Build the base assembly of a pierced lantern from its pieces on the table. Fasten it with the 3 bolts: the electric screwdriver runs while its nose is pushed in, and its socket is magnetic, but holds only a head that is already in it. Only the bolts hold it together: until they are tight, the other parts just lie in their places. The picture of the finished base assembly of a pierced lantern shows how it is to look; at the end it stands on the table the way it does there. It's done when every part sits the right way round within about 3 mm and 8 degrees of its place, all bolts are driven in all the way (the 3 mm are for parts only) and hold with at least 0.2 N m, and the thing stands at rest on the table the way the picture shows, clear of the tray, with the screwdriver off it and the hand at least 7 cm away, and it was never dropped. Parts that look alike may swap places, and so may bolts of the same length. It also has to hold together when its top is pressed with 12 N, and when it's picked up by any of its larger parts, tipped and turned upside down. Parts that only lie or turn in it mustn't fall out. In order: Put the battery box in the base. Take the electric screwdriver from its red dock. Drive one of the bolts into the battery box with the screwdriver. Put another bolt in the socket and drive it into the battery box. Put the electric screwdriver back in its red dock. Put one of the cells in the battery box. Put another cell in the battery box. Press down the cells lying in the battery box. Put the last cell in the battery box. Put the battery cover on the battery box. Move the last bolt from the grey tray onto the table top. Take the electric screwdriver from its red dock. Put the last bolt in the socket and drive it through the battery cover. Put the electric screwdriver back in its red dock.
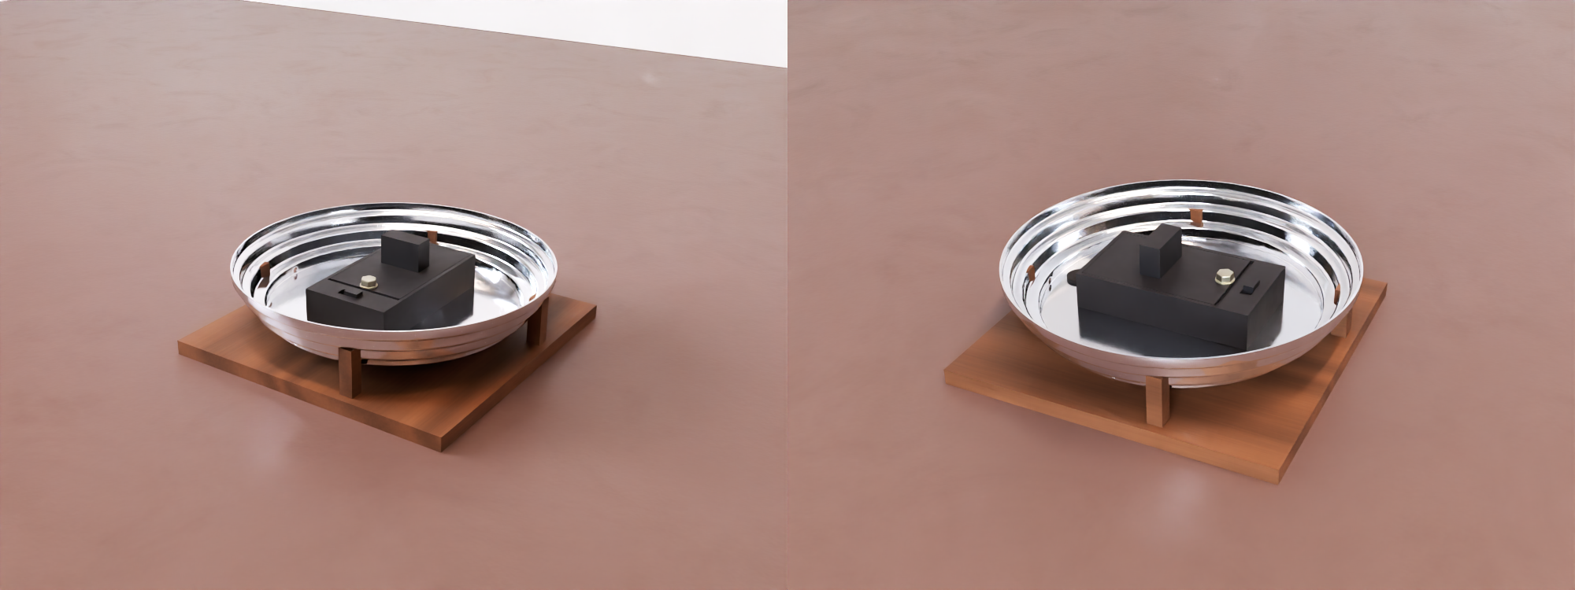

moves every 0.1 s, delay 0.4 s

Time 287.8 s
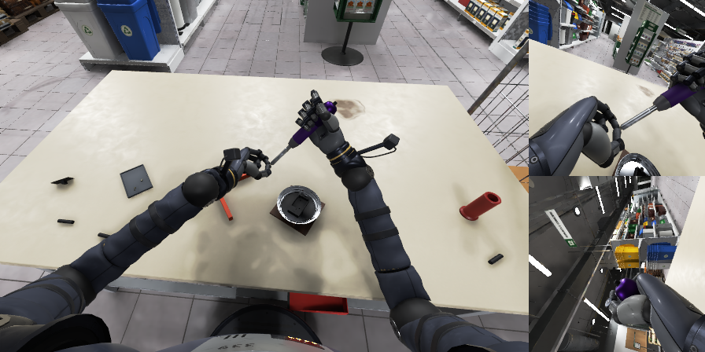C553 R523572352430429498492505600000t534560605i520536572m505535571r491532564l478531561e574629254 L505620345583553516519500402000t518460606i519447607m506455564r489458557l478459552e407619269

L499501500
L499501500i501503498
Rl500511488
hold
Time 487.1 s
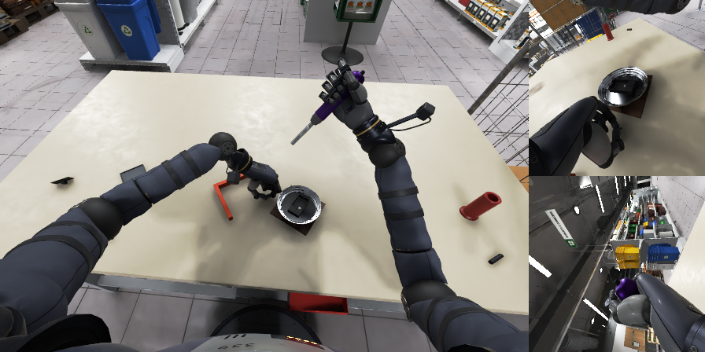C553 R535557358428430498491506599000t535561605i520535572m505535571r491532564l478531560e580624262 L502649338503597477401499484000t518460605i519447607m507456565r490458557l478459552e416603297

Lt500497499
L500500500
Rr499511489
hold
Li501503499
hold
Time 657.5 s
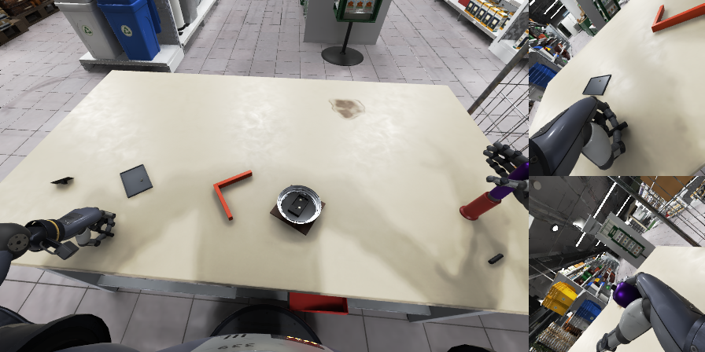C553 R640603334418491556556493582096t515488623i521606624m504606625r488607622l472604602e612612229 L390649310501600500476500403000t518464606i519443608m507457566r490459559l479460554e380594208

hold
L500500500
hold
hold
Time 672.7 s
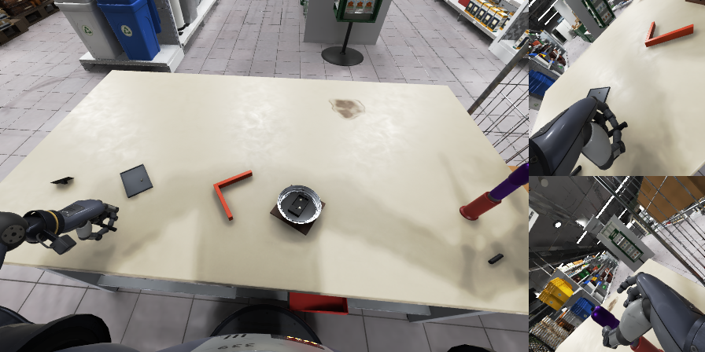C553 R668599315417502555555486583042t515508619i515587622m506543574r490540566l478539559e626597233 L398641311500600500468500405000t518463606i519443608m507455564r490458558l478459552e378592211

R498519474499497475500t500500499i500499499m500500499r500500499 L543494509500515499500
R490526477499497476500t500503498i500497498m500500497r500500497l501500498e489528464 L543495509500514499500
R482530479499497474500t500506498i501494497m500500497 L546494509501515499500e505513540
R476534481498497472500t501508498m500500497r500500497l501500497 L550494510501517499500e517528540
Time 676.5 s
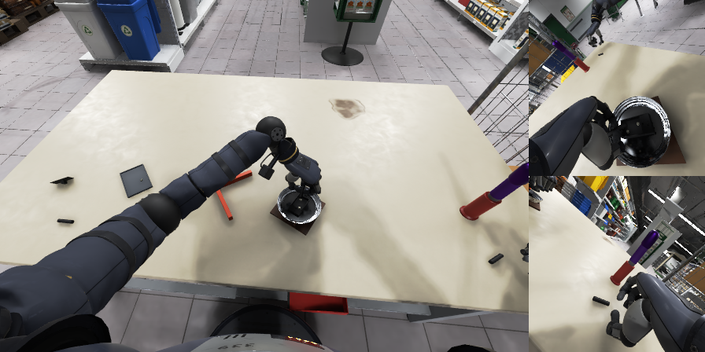C553 R657640283493593537485462591009t518530607i518565607m506543574r490540566l478539560e606609197 L529639337500600500404500530000t517463606i519443608m507455564r490458558l478459552e445605301

hold
hold
L500500500
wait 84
Lt500497499
hold
hold
hold
hold
hold
hold
hold
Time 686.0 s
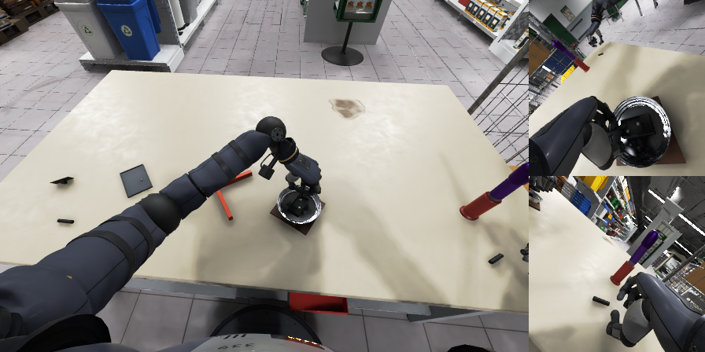C553 R657640283493593537485462591009t518530607i518565607m506543574r490540566l478539560e606609197 L529639337500600500404500530000t517463606i519443608m507455564r490458558l478459552e445605301

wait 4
L500501499499502501500
L501503495497507503500
L503505491495513505500
L504507487493518507500
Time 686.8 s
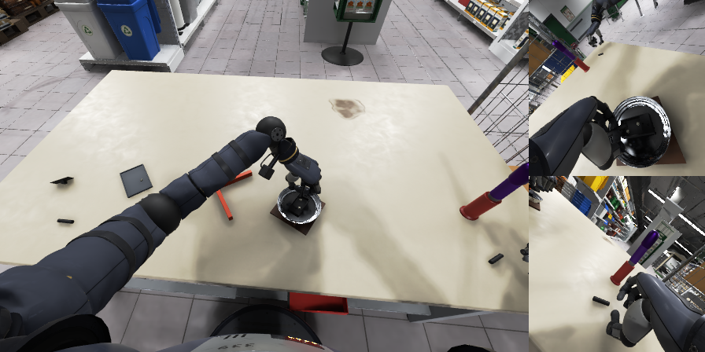C553 R657640283493593537485462591009t518530607i518565607m506543574r490540566l478539560e606609197 L529639337500600500404500530000t517463606i519444607m507455564r490458558l478459552e445605301

L505508486493518508500e525484509
L503509490495512506500
L501508496498506502500e506492504
L500506499
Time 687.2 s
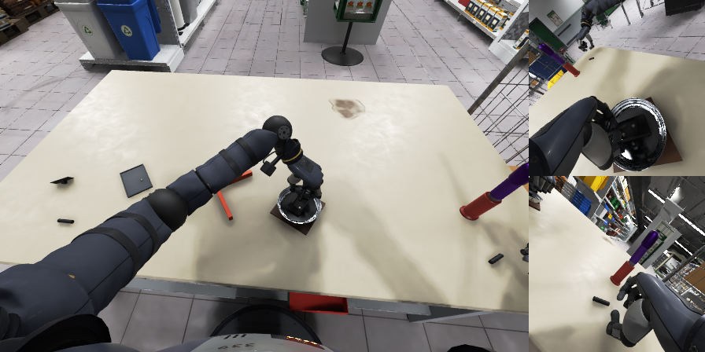C553 R658640283493593537485462591009t518530607i518565607m506543574r490540566l478539560e606609197 L529641333492599493411496546000t517463606i519444607m507455564r490458558l478459552e452602303

L500502501t500496499e498495504
L501501501501499500500
L500502502502499499500
L500502502503500497500e491501501
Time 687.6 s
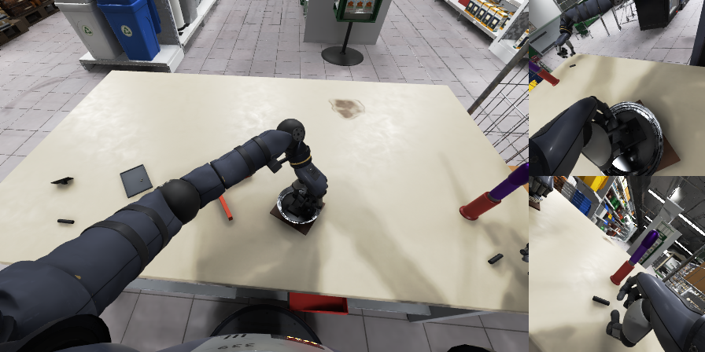C553 R657640283493593537485462591009t518530607i518565607m506543574r490540566l478539560e606610197 L530645330486599490418494557000t517463606i519444607m507455564r490458558l478459552e456599305

L499502501504500497500
L499502501504500498500
L499502501503500498500t500496498
hold
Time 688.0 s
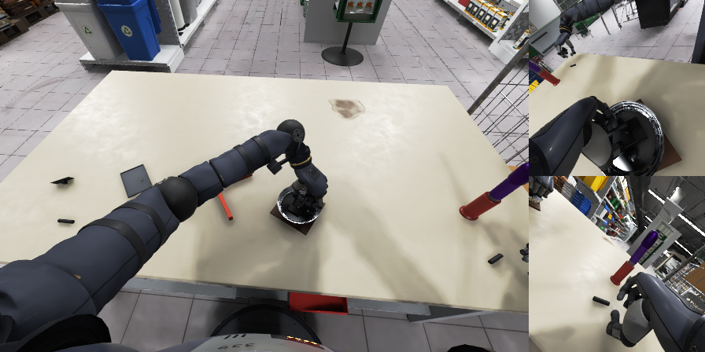C553 R657640284493593537485462591009t518530607i518565607m506543574r490540566l478539560e606610197 L530645331489599493418495557000t517463606i519444607m507455564r490458558l478459552e454597307

hold
hold
hold
hold
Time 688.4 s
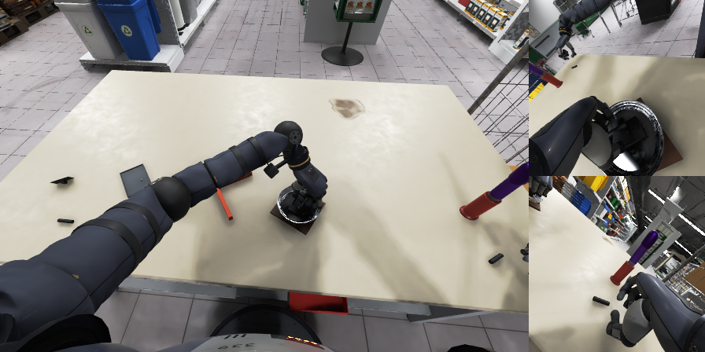C553 R657640283493593537485462591009t518530607i518565607m506543574r490540566l478539560e606610197 L530645330491600497418495556000t517463606i519444607m507455564r490458558l478459552e451598306

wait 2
Lt500498499i500502500
Lt500499500i500501500
Lt500501500i500499500
Lt500503500i500497500
Lt500504500i500496500
Lt500505500i499495501
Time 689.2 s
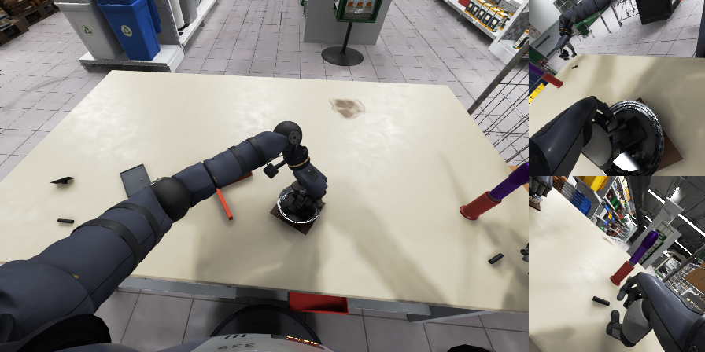C553 R658640283493593537485462591009t518530607i518565607m506543574r490540566l478539560e606610197 L530645331492600497418495556000t517464606i519444607m507455564r490458558l478459552e451598306

Lt500503500i499495501
Li499495502
L500500500
L500497500m500500502r500501502l500501501
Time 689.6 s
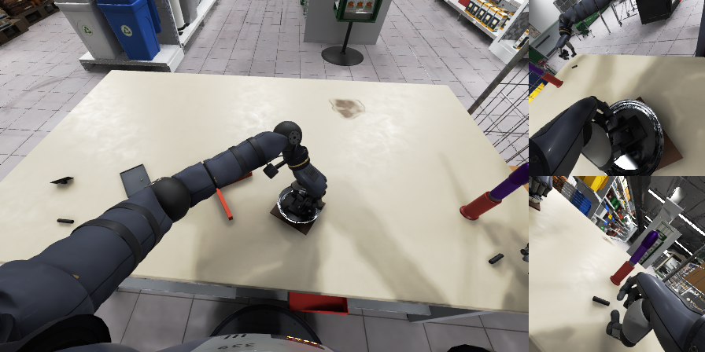C553 R657640283493593537485462591009t518530607i518565607m506543574r490540566l478539560e606609197 L530645331491600497418494556004t517468606i519441606m507455564r490458558l478459552e451598306

L499492501500498500500m500501505
L498486505501494498500t500501500m500501507r500503504l501503503
L496483508502490497500m500501507r500501505l501503503
L495482510502485496500l500501505
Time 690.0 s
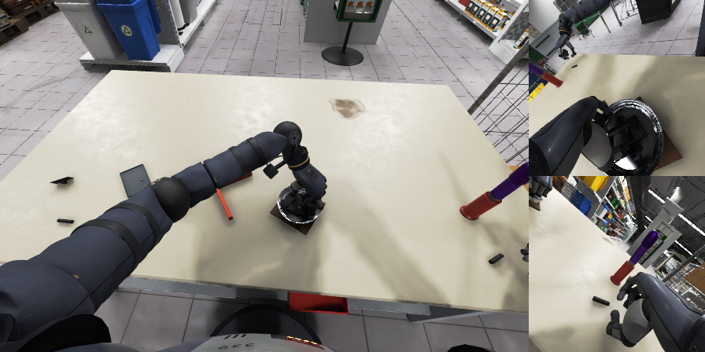C553 R657640283493593537485462591009t518530607i518565607m506543574r490540566l478539560e606609197 L530645331491600497418494556008t517469606i518436608m507455565r490458558l478459552e451598306

L495484511502484495500m499500503r500499503
L495489509501487496500r500500502l500499503
L497493506501491497500r500500502
L499497503
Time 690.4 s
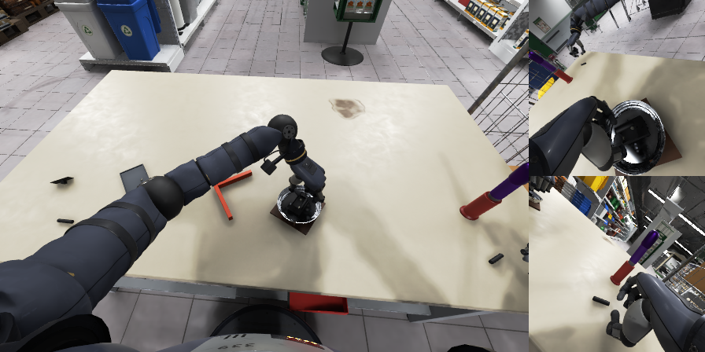C553 R657640283493593537485462591009t518530607i518565607m506543574r490540566l478539560e606609197 L529638334496600498410497543008t517470606i518436608m507457573r490460563l479462556e445598306

L499499501
hold
hold
hold
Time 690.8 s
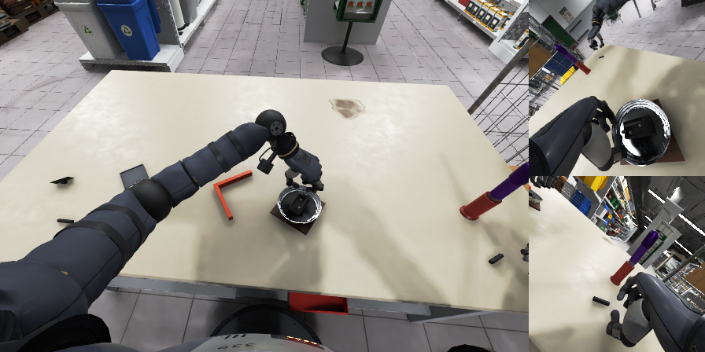C553 R658640283493593537485462591009t518530607i518565607m506543574r490540566l478539560e606609197 L528634337500600500405500530008t517470606i518436608m506457574r490460566l479461559e441599305

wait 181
R499500501499499500500
R498502503496498499500
R496504506493495497500
R494506510488491496500
R492509514484489495500
R491512516483488494500
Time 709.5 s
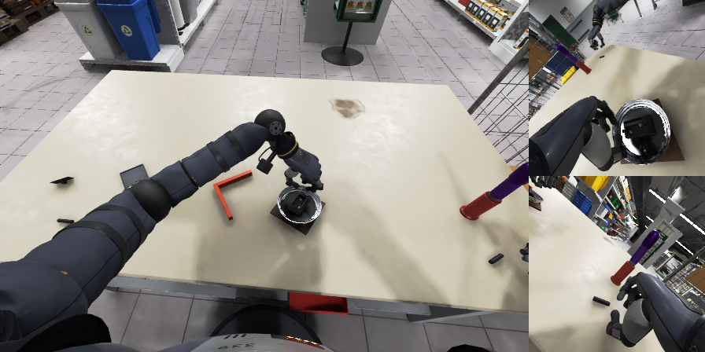C553 R657640284493594534483465592009t518530607i518565607m506543574r490540566l478539560e607609197 L528634337500600500405500530008t517470606i518436608m506457574r490460566l479461559e441599306

R491514515484489495500
R493513510488492496500
R496510505493495497500
R498507502
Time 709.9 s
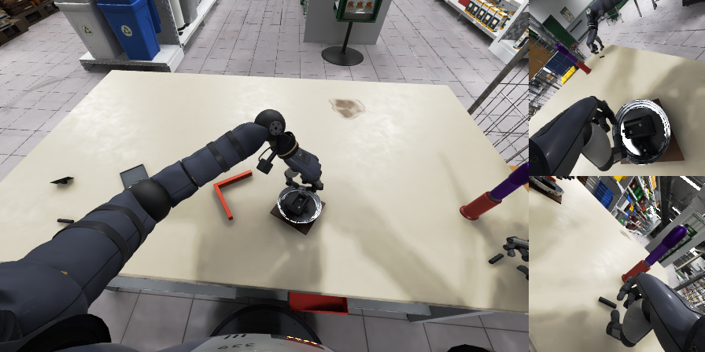C553 R654645289496599513467487593009t518530607i518565607m506543574r490540566l478539560e616602202 L528634337500600500405500530008t517470606i518436608m506457574r490460566l479461559e441599306

R500504501
R500502500500500500500
R500501500
hold
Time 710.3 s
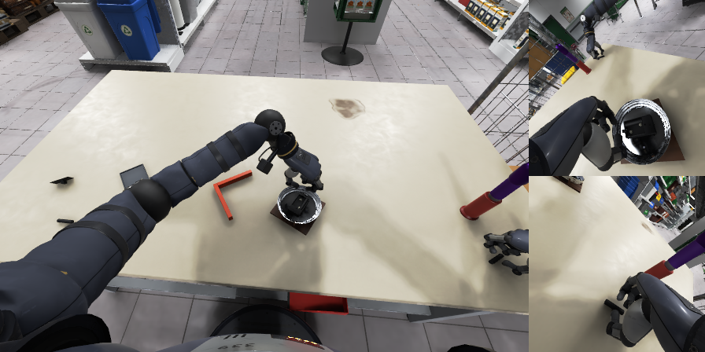C553 R652649291500600500459500591009t518530607i518565607m506543574r490540566l478539560e620599206 L528634337500600500405500530008t517470606i518436608m506457574r490460566l479461559e441599305

hold
hold
hold
hold
R500501500
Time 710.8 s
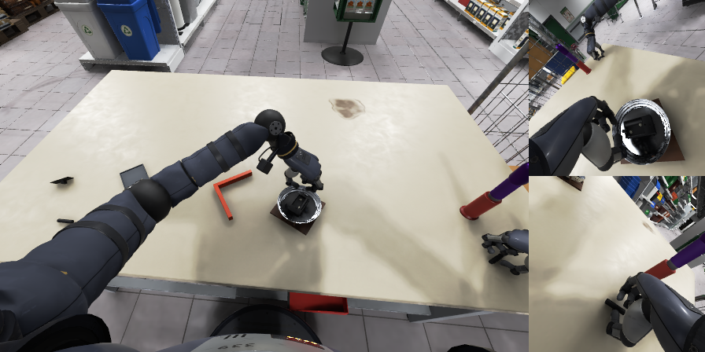C553 R652650291500600500459500591009t518530607i518565607m506543574r490540566l478539560e620599207 L528634337500600500405500530008t517470606i518436608m506457574r490460566l479461559e441599305

R500503499
R500505500
R500504500
R500503500
Ri500500501
R500503500
hold
